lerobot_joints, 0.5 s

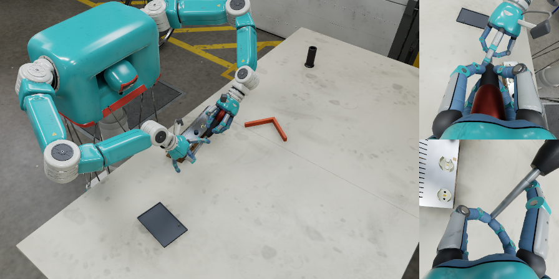R joints 71 41 -78 107 -117 46 -70, 458 -6 76, 24 56 -79, 91 -41 0, 0, tips 0 -5 109, 76 0 121, 0 7 110, -75 0 122. L joints 91 55 -100 93 -24 41 -114, 477 83 158, -11 -76 -64, -59 -46 66, 22, tips 0 19 121, 17 0 122, 0 -17 122, -18 0 121. Torso joints 396. Base. Camera 1098 -713 1091, -45 56 -70, 78 63 0
{"right_j1.pos": 71.1, "right_j2.pos": 40.8, "right_j3.pos": -77.7, "right_j4.pos": 106.7, "right_j5.pos": -117.0, "right_j6.pos": 45.5, "right_j7.pos": -69.9, "right_grip.pos": 0, "right_thumb_x.pos": 0.0, "right_thumb_y.pos": -5.2, "right_thumb_z.pos": 109.3, "right_index_x.pos": 75.6, "right_index_y.pos": 0.0, "right_index_z.pos": 121.5, "right_middle_x.pos": 0.0, "right_middle_y.pos": 6.6, "right_middle_z.pos": 109.7, "right_ring_x.pos": -75.3, "right_ring_y.pos": 0.0, "right_ring_z.pos": 122.0, "left_j1.pos": 91.0, "left_j2.pos": 55.1, "left_j3.pos": -99.7, "left_j4.pos": 92.6, "left_j5.pos": -23.9, "left_j6.pos": 40.9, "left_j7.pos": -113.9, "left_grip.pos": 18, "left_thumb_x.pos": 0.0, "left_thumb_y.pos": 18.9, "left_thumb_z.pos": 120.8, "left_index_x.pos": 17.4, "left_index_y.pos": 0.0, "left_index_z.pos": 121.9, "left_middle_x.pos": 0.0, "left_middle_y.pos": -16.9, "left_middle_z.pos": 121.6, "left_ring_x.pos": -18.4, "left_ring_y.pos": 0.0, "left_ring_z.pos": 121.4, "t1.pos": 395.5, "forward.pos": 0.0, "left.pos": 0.0, "turn_left.pos": 0.0}

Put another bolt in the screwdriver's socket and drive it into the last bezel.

{"right_j1.pos": 71.1, "right_j2.pos": 40.6, "right_j3.pos": -77.7, "right_j4.pos": 106.8, "right_j5.pos": -117.1, "right_j6.pos": 45.6, "right_j7.pos": -69.9, "right_grip.pos": 5, "right_thumb_x.pos": 0.0, "right_thumb_y.pos": -9.2, "right_thumb_z.pos": 109.3, "right_index_x.pos": 77.6, "right_index_y.pos": 0.0, "right_index_z.pos": 120.5, "right_middle_x.pos": 0.0, "right_middle_y.pos": 10.6, "right_middle_z.pos": 109.8, "right_ring_x.pos": -75.8, "right_ring_y.pos": 0.0, "right_ring_z.pos": 121.4, "left_j1.pos": 91.0, "left_j2.pos": 55.4, "left_j3.pos": -99.6, "left_j4.pos": 93.2, "left_j5.pos": -23.9, "left_j6.pos": 40.0, "left_j7.pos": -113.8, "left_grip.pos": 6, "left_thumb_x.pos": 0.0, "left_thumb_y.pos": -2.9, "left_thumb_z.pos": 107.0, "left_index_x.pos": -13.4, "left_index_y.pos": 1.0, "left_index_z.pos": 100.8, "left_middle_x.pos": -3.0, "left_middle_y.pos": 14.2, "left_middle_z.pos": 99.5, "left_ring_x.pos": 14.6, "left_ring_y.pos": 1.0, "left_ring_z.pos": 97.4, "t1.pos": 395.6, "forward.pos": -0.2, "left.pos": 0.0, "turn_left.pos": 0.0}
